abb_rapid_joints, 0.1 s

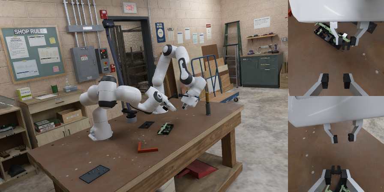R joints 151 -72 -106 127 -129 34 71, 447 109 150, 36 62 -70, 82 -57 -9, 18. L joints -43 26 55 131 24 50 -126, 508 168 147, -34 -57 -75, -87 50 1, 28. Camera 1510 -1163 643, -73 66 -21, 69 72 -13
T_ROB_R: MoveAbsJ [150.6,-71.6,-106.3,126.5,-128.9,33.7,70.8], vmax, fine, tool0;
T_ROB_R: g_MoveTo 18.0;
T_ROB_L: MoveAbsJ [-42.6,26.5,54.9,131.4,23.6,49.6,-126.0], vmax, fine, tool0;
T_ROB_L: g_MoveTo 28.4;

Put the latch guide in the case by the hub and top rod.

T_ROB_R: MoveAbsJ [151.9,-71.4,-103.6,129.8,-120.3,41.1,78.0], vmax, fine, tool0;
T_ROB_R: g_MoveTo 13.3;
T_ROB_L: MoveAbsJ [-43.8,22.3,53.4,130.5,20.5,51.3,-125.4], vmax, fine, tool0;
